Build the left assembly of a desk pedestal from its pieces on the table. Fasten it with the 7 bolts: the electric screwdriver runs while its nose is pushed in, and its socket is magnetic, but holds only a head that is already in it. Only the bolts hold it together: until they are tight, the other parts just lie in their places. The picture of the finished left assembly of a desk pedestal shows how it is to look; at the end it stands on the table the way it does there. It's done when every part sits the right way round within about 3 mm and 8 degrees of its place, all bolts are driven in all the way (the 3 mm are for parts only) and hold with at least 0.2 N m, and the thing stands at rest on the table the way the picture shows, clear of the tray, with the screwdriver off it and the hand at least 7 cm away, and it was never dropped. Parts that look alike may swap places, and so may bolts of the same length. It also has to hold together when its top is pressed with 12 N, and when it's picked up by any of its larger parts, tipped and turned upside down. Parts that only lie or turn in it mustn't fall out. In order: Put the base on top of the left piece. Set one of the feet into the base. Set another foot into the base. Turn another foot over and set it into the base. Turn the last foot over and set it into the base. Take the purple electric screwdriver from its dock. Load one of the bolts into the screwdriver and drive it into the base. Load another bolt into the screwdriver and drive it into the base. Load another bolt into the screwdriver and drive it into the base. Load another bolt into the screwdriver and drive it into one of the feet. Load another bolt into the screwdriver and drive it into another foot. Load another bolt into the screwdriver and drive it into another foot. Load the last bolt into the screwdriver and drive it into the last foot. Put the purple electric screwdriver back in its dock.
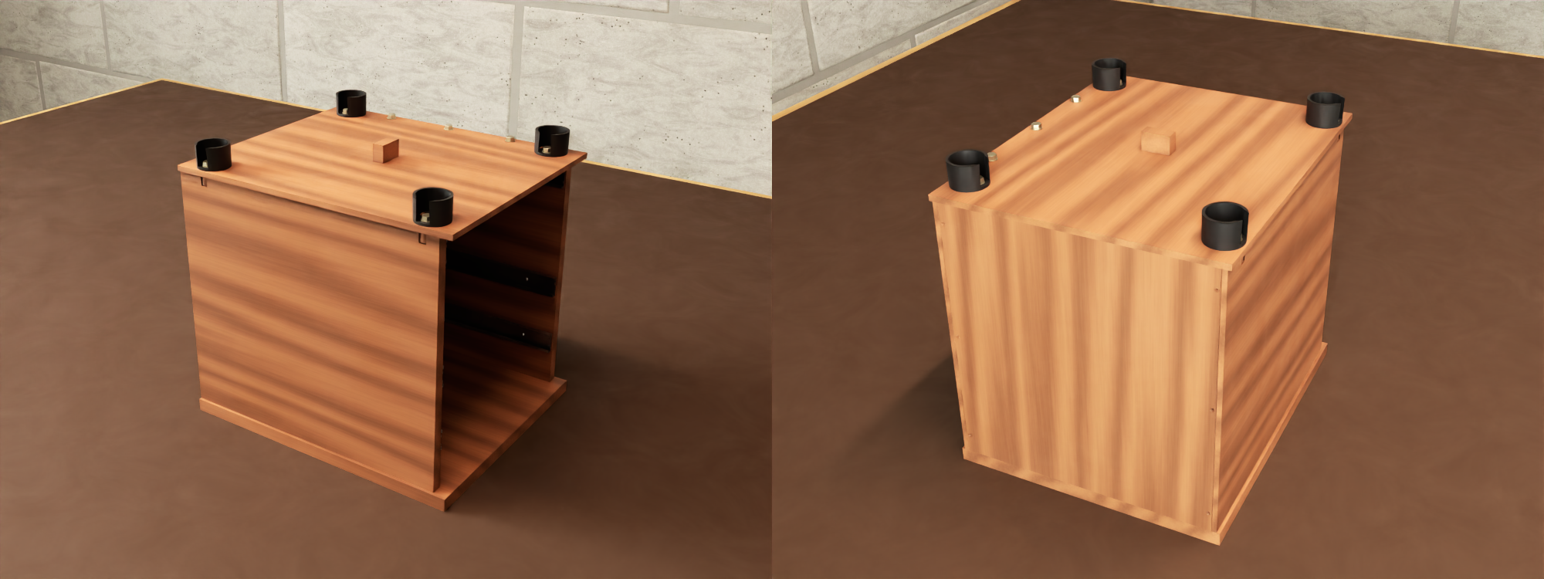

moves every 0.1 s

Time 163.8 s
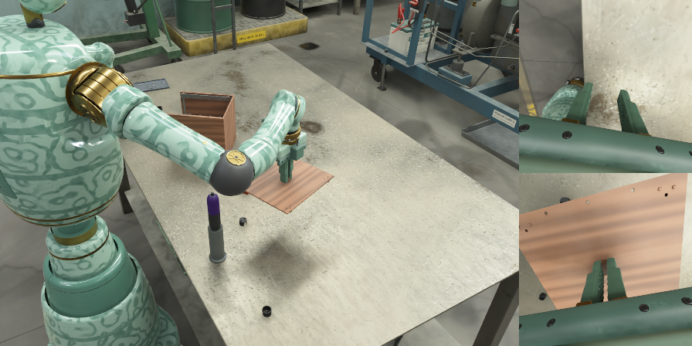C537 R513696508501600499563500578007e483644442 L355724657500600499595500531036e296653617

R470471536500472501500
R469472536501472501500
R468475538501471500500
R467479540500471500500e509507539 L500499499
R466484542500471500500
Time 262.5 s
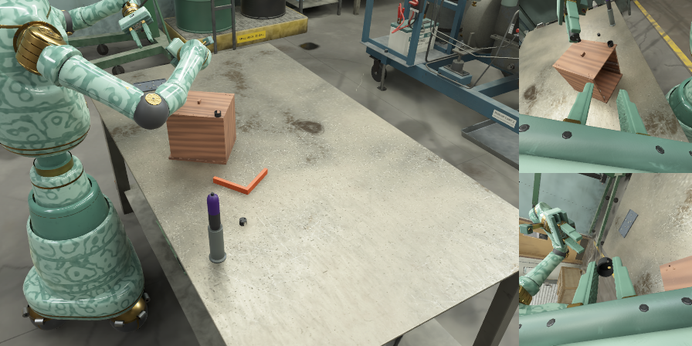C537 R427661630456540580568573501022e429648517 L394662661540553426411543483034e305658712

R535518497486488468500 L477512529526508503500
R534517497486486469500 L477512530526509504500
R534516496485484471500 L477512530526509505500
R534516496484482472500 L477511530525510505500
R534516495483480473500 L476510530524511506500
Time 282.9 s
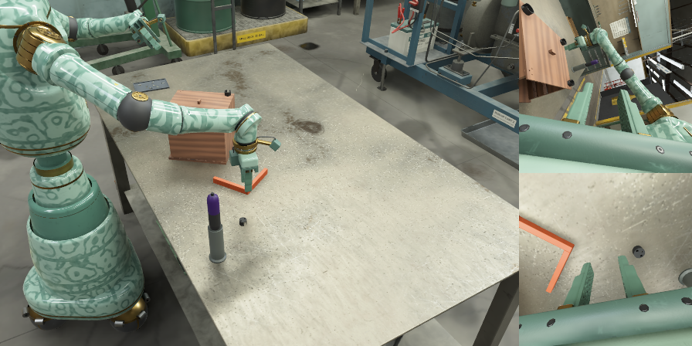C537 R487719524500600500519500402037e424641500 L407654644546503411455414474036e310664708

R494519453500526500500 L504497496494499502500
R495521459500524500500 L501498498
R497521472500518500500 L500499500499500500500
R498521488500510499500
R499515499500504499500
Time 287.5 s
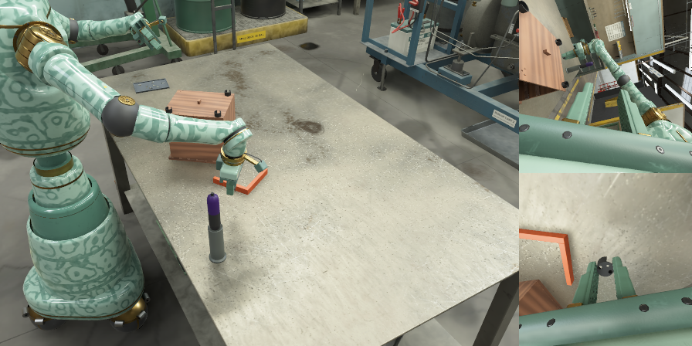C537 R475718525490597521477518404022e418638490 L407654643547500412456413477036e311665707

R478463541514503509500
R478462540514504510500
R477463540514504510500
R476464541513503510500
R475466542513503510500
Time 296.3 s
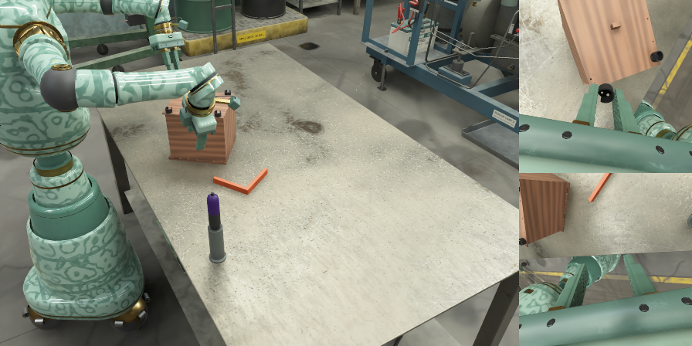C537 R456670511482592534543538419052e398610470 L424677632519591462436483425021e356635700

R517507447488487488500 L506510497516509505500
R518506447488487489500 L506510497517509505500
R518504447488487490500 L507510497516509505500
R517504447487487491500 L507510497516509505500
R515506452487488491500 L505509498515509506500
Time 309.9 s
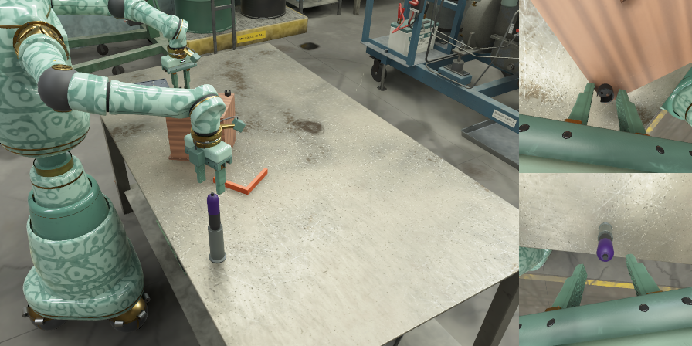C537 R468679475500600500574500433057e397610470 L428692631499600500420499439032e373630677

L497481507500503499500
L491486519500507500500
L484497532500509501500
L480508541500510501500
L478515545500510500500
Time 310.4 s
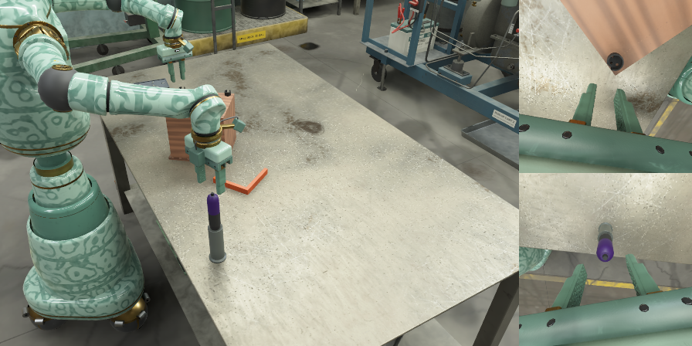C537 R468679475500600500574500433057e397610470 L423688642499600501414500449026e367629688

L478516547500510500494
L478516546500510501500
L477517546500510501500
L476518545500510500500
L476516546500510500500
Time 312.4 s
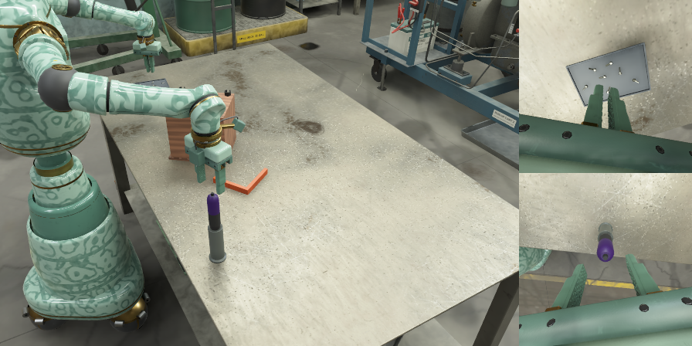C537 R468679475500600500574500433057e397610470 L376723736500600500402500518009e310644718

L493518514501505500500
L498514503
L500506500
hold
L500500500
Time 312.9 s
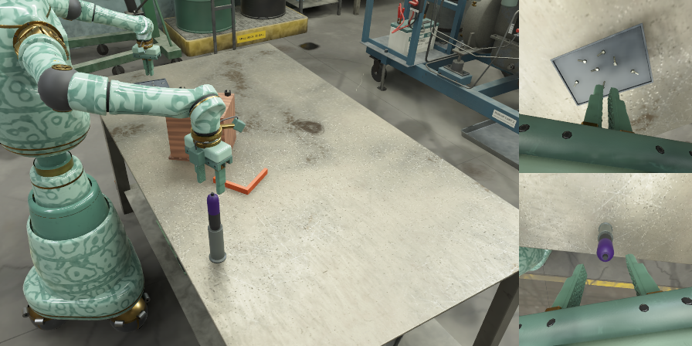C537 R468679475500600500574500433057e397610470 L374728740500600501403500523009e311646717

hold
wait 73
R500504500 L500503500500501500500
R500511501 L500510499500503500500
R500519501 L500515499500505500500
R501524500 L500517500500505500500
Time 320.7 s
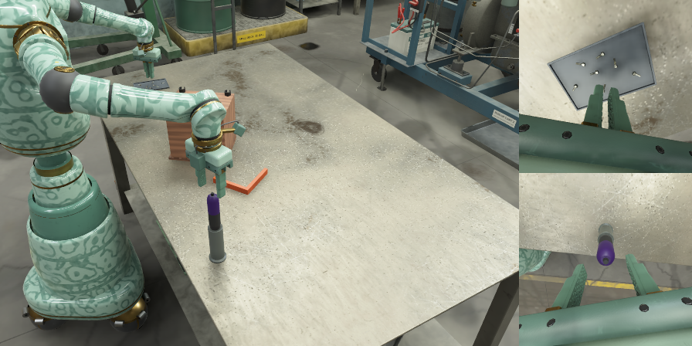C537 R468683476500600500574500433057e398612470 L374732740500600501404500526009e312648716

R501528500 L500516500500504500500
R501530501 L499514500500503500500
R500530501 L500510500
R500526500
R500522500
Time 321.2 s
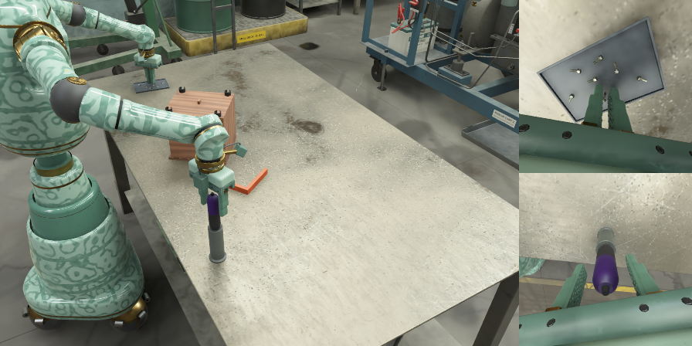C537 R469698476500600500574501433057e401618472 L374738740500600500405500531009e314651715

R500517500
R500512500
hold
hold
hold
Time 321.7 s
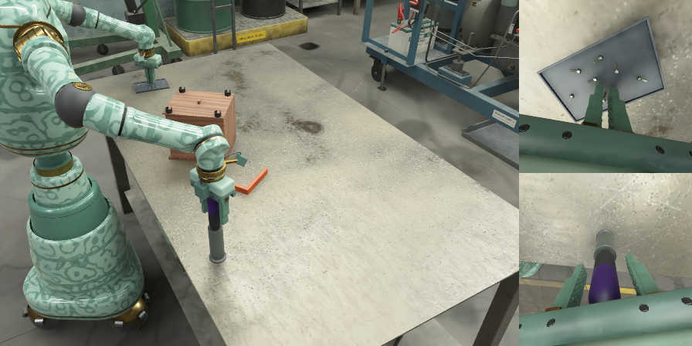C537 R469704476500600500574500433057e402621472 L374738740500600501405500530009e314651715

R500500500499500500460
R500500500499500500460
R500500500500500500461
hold
hold
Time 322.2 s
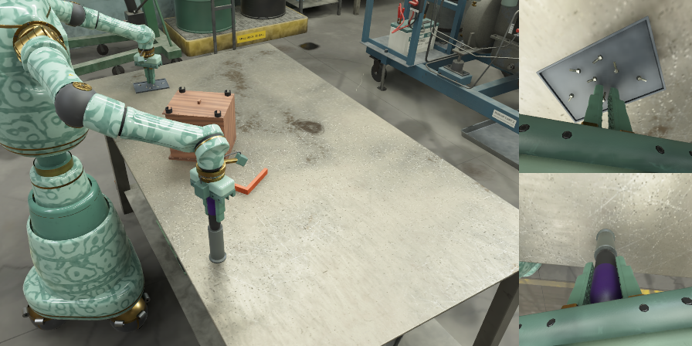C537 R468704476499600500574500433030e402621472 L374738740500600501405500530009e314651715

hold
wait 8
L500501499
L500502499
L500504500
L501504500
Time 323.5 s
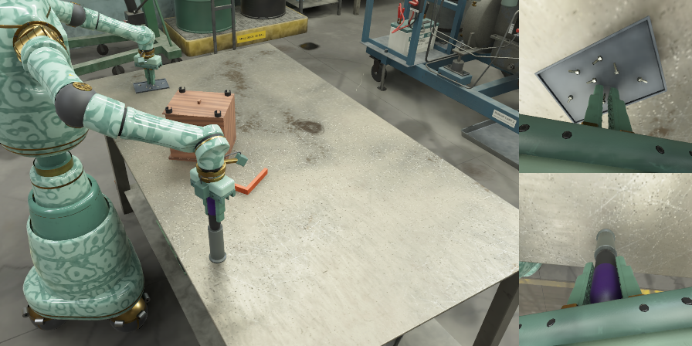C537 R468704476499600500574501433030e402622472 L374739740500600501405500530009e315652714

L501504500
R500500500500500500500 L500500500
hold
hold
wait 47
R500498500
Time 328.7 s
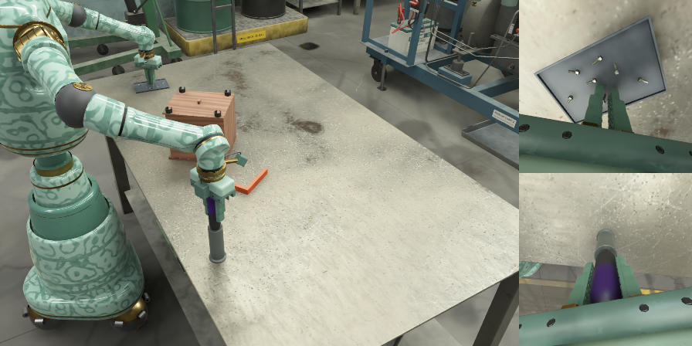C537 R468704476499600500574501433030e402622472 L374739740500600501405500530009e315652714

R500492500 L501499500
R499483499
R498476499 L500499500
R498472499 L499499500500501500497
R499467500
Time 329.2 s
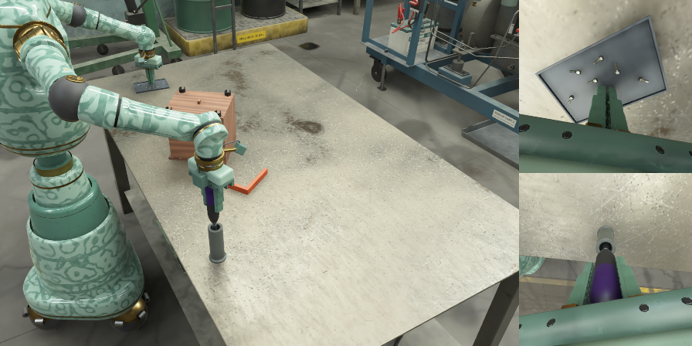C537 R468694476499600500574500433030e400617471 L374739740500600501405500531002e315652714

R501462501
R501460501 L499500500500500500497
R500460501
R498461503
R496463508
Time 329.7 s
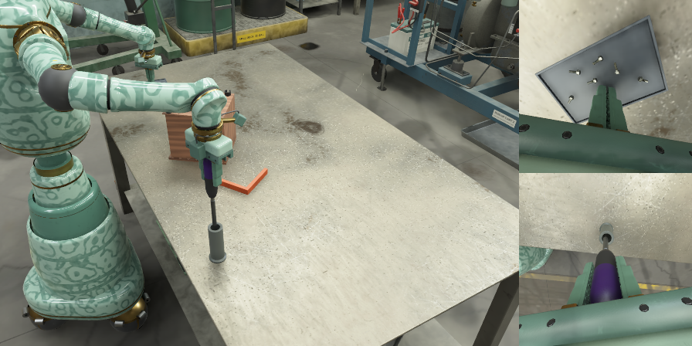C537 R468674477499600500574500433030e397610470 L374739740500600501405500531002e315652714

R492473523
R489484539 L500498500500499499509
R488490547 L500491500499498499500
R488491550 L501483498498494499500
R488491550 L504480491494484499500
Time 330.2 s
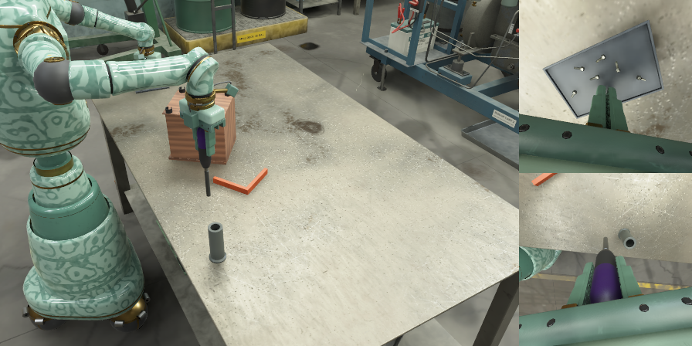C537 R463666497499600499574500433030e396606470 L375734739501600499403501525002e313650715

R487491551 L508482482489474498500
R487490550 L512484474486468498500
R486491550 L514485471485466499500
R485492549e523547513 L515485469485466501500
R486493549 L515485469484466502500
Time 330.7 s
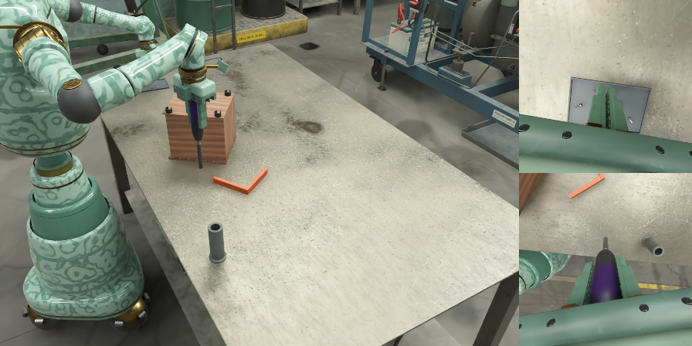C537 R455662523500600500574500433030e403620473 L382726725509597478406502467002e312648717

R487492550 L514486469483467504500
R486492550 L514486470482467505500e503495500
R485491549e525503525 L514486470481468507500
R485491548e525494524 L515486470481469508500
R486492549e525490526 L515486469480470510500
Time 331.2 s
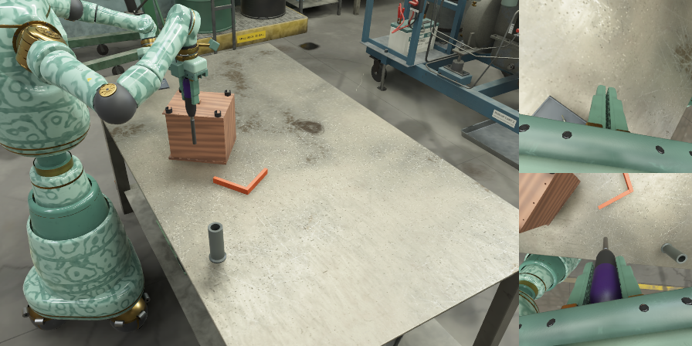C537 R448658548500600499574500433030e417628486 L389720710518588456440474424002e313647717

R487493550e525489529 L514485469480470511500
R486490550 L514482470479471512500
R484491549e523486534 L511484470479472514500
R485491548 L512484470478473515500
R486491547 L514484471478474516500
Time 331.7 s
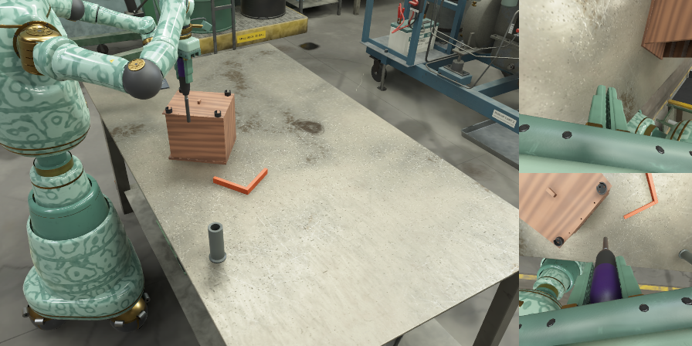C537 R441654573499600499574500433030e429621503 L396711694526573437493436424002e314647717

R486492547 L514484470477476517500
R486492548 L515484469477477518500
R486491549 L514484469477478520500
R487490549 L514484470476480521500e505512494
R487490549 L513483470476481521500e503519491
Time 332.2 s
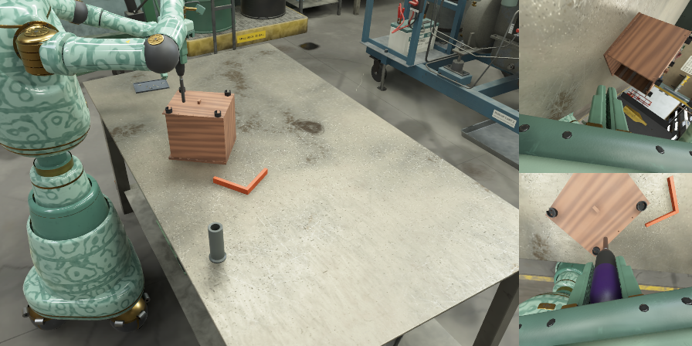C537 R435650598499600499574500433030e437616527 L404703678532553422544418462002e318649715

R486490549 L513484470475482522500e502523488
R486490549 L514483470475484523500e505522487
R486491549 L514485471475486523500e506524485
R486491549 L513485471475487524500e506523484
R486490548 L512484471474488525500e505523482
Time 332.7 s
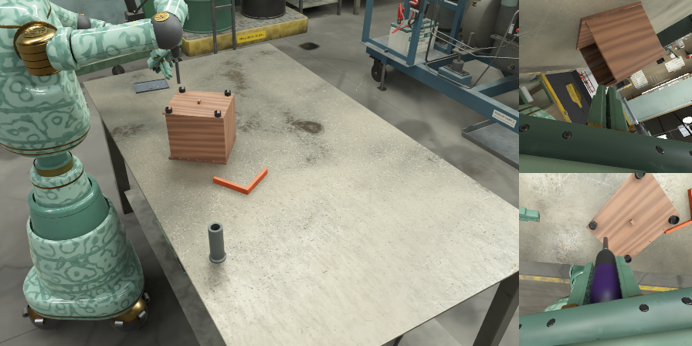C537 R428645623499600499574500433030e436610552 L412695663537530412579440512002e320661708

R487490548 L512483471474490525500e507523480
R487492548 L512483472474492525500e508524479
R488493545 L512484474475494525500e508523478
R489493541 L511485476477496523500e508521477
R491494532 L508487481482497518500e507516480
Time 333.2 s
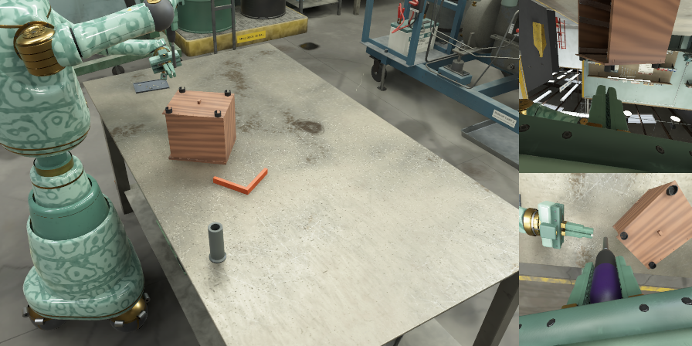C537 R422641646499600499574500433030e427607575 L418687650539507408592490538002e324672697

R493496522 L505491487488498512500e504511485
R496498511 L503495494494499506500
L501498497498500502500
hold
hold
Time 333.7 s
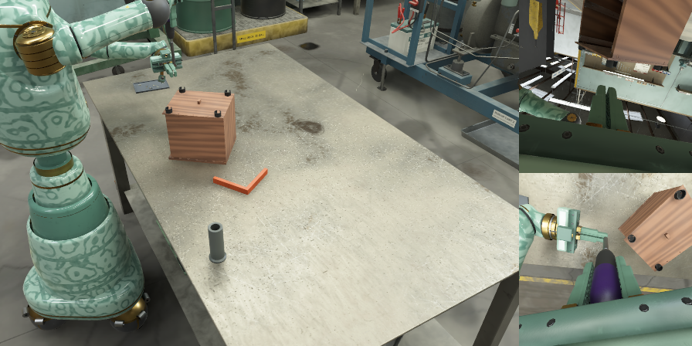C537 R420641650499600500574500433030e424606581 L419685647539502408592500539002e325675693

hold
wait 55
L500498501
L501496501
L501495502e502501499
L501494502
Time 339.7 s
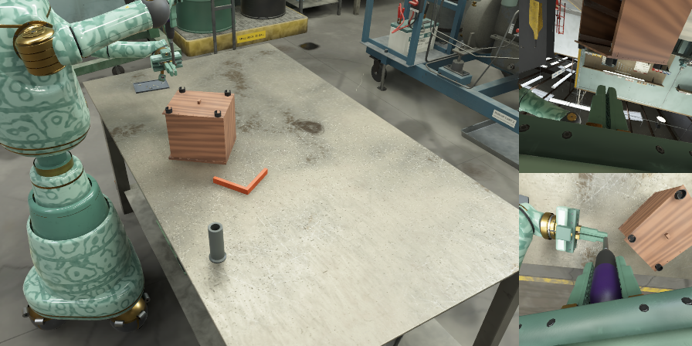C537 R420641650499600500574501433030e424606581 L420684648539502408592500539002e326675693

L501494501
L501493501e501500499
L501493502
L500494501
L500493500
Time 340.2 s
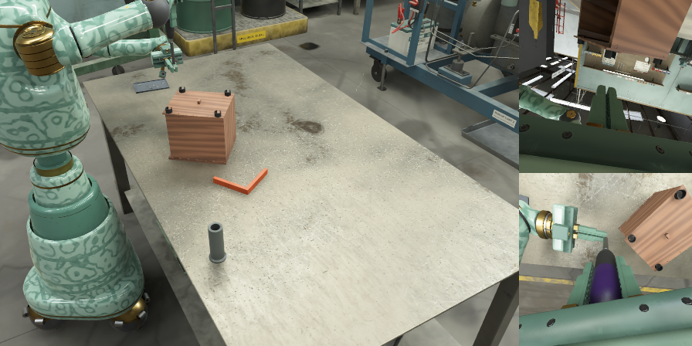C537 R420641650499600500574500433030e424606581 L420681649539503408592500539002e326675693

L499493500e500501499
L499493500
L500494499
L500493499499500500509
L500492500
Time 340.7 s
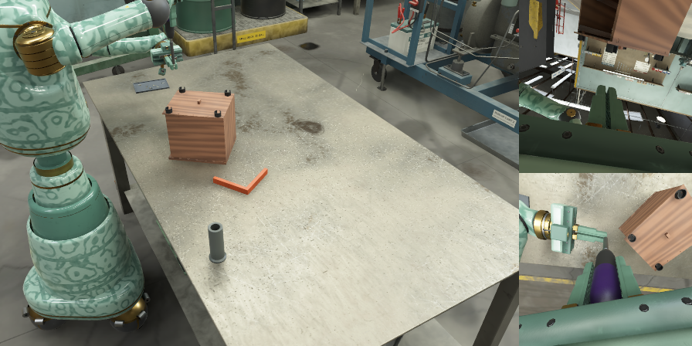C537 R420641650499600500574501433030e424606581 L420678649539503408592501539003e326675694

L500492500
L500491500
L499491499
R499499499 L499500499500500500500
hold
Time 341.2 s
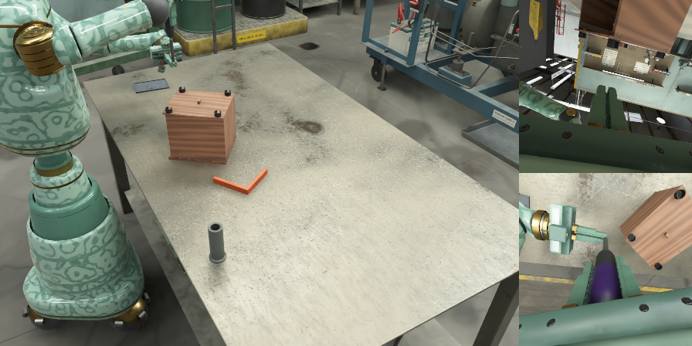C537 R420640650499600500574501433030e423605581 L420677649539504408592501539003e326674695

L500501500
R500501500
hold
hold
hold
hold
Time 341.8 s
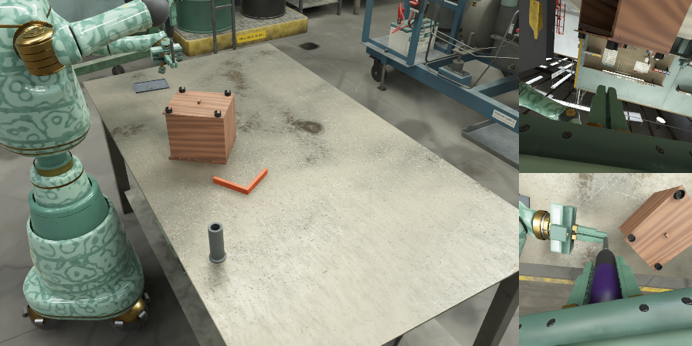C537 R420640650499600500574501433030e423605581 L420677649539503408592501539003e326674694

L499498499499500499514
L499499499499500499509
hold
R500495499 L497502505
R500489499 L493503514
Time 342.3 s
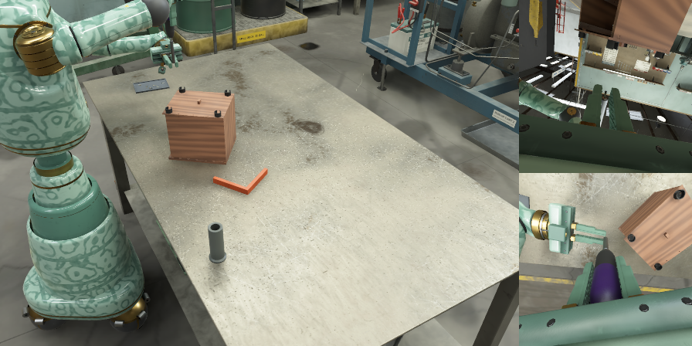C537 R420639650499600500574501433030e423605581 L420677651539502408592500539012e326674694

R502489493 L487508524504500502500
R505495485 L482514531510500506500
R509501475 L479519534515500509500
R512504469 L477522535517500510500
R513505466 L476524535517499509500
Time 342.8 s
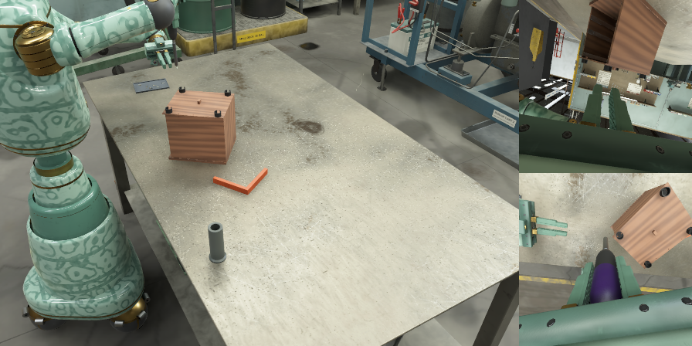C537 R425639640500600500574501433030e428604572 L410686667538526411592503540012e318668703

R513505466e515509469 L476524536517499509500
R512505467 L476523536517499510500
R513506466 L476522535517500510500
R513505466 L475521535517499509500
R513505465 L474523536517499509500
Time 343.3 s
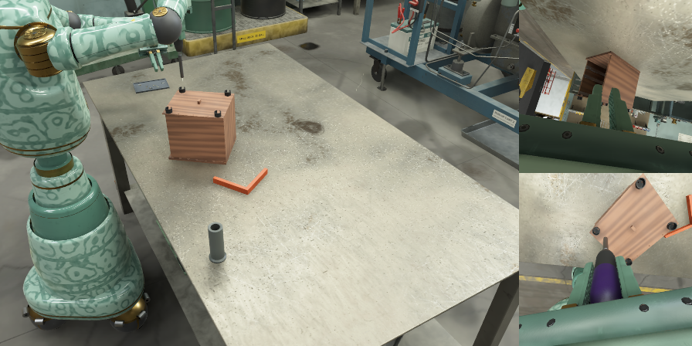C537 R432642622500600500574501433030e435608555 L397698686533557425590506544012e309660711

R512505466 L474523537517499510500
R512506466e504510468 L475523536517499510500
R513506466 L475523536518498509500
R513505465 L474522538518498509500e488492504
R511506465 L472522538518498509500
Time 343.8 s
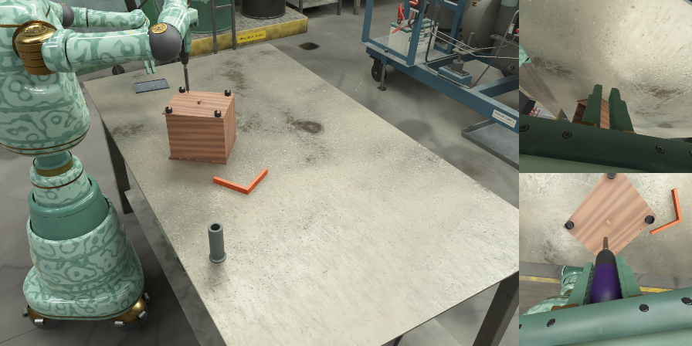C537 R438646604499600500574501433030e437613537 L384711705523582447587507548012e303653714

R511505467e498501466 L472521539518498509500
R511504470 L472520539518498508500
R509503474 L472521538517498508500
R507503480 L472522538517498509500
R505502486 L473521538518498509500
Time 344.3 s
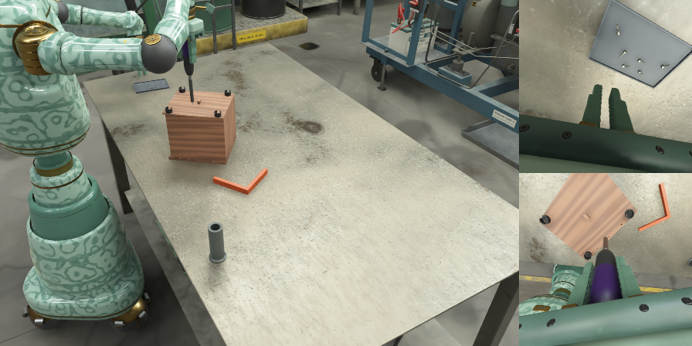C537 R443649591499600500574501433030e436614523 L369722726510596475585505553012e298650716

R503500492 L474519537518498508500
L476518534517498507500
L483518525513498505500
R500499500 L491517514509499503500
L497513505505500502500
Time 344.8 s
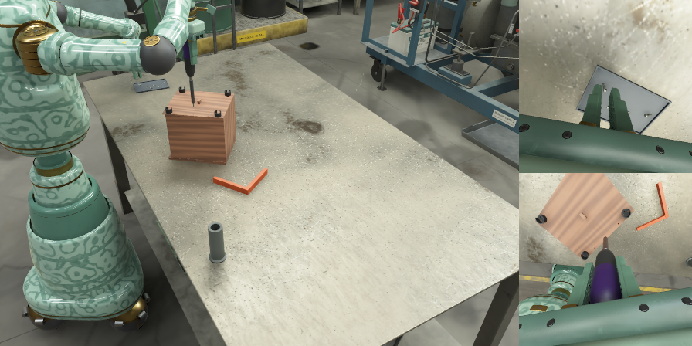C537 R444649590499600500574501433030e436615521 L361731739501600498583500556012e296651715

hold
hold
hold
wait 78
L500500499500499500500
R499500499 L500502499500498500500
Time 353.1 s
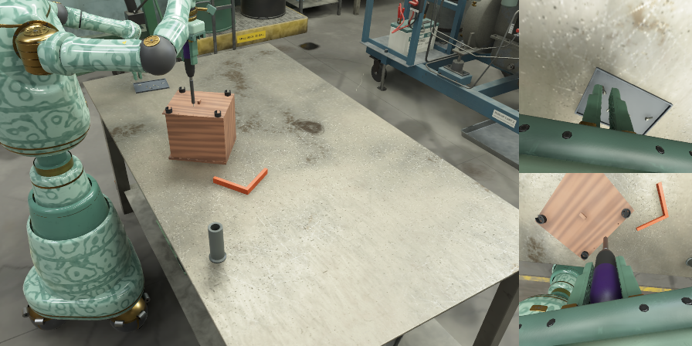C537 R444649590499600500574501433030e436615521 L361732739500600499583500556012e297652715

R499502499 L499504499500496500500
R499503499 L499505499500495500500
R498502499 L500506498500496500500
R498501499 L500506498500496499500
R499501499 L500506498500496499500
